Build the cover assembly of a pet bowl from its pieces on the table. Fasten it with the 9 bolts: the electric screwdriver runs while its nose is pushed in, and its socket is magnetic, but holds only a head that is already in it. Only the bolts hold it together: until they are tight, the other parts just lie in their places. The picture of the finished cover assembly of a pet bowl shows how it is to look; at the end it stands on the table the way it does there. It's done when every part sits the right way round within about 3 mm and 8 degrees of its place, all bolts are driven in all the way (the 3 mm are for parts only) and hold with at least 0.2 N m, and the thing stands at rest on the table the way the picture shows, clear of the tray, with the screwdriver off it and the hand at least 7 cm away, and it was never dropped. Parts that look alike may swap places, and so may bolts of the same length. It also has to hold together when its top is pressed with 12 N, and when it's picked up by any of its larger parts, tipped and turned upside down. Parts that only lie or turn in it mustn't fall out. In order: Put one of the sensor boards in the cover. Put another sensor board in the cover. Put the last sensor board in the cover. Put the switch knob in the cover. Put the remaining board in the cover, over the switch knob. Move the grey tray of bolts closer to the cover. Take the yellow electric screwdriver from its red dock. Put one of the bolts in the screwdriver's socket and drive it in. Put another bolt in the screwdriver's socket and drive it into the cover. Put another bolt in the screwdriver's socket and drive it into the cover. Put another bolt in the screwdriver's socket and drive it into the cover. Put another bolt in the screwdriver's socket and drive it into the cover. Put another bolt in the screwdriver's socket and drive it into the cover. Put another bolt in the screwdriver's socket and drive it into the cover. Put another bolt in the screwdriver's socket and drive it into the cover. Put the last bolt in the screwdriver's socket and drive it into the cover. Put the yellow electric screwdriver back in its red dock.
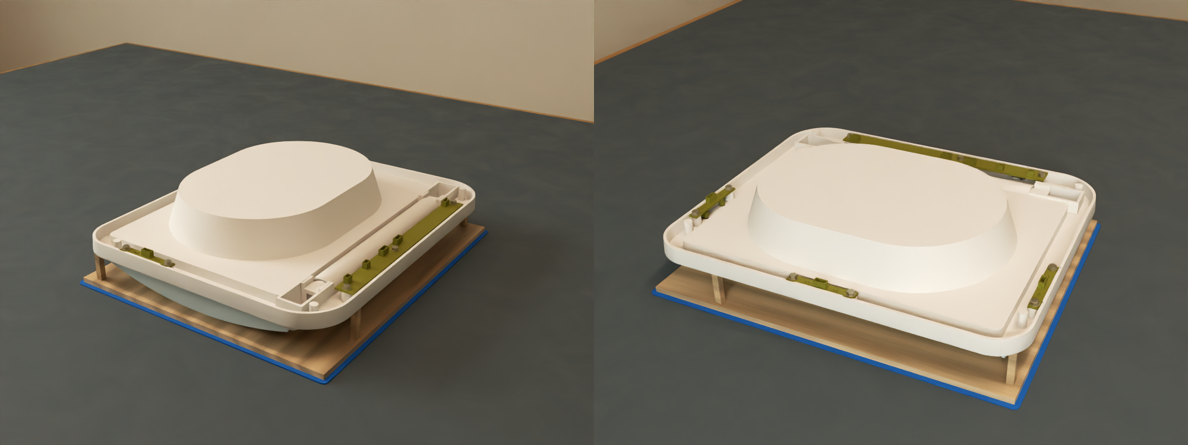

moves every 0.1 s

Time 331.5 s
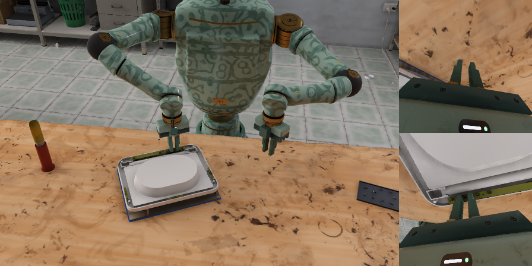C537 R479719520501600500405501467012e421627541 L562704498500600500568500427017e627654528

R500487501
R500487501
R500490500
R500494500
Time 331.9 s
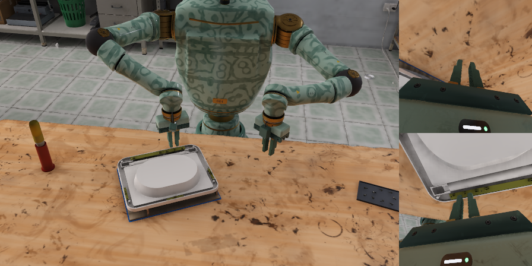C537 R479715520501600500405501467012e420624542 L562704498500600500568500427017e627654528

hold
hold
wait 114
R500497500 L505500499500502500500
R498493499 L512501497500506500540
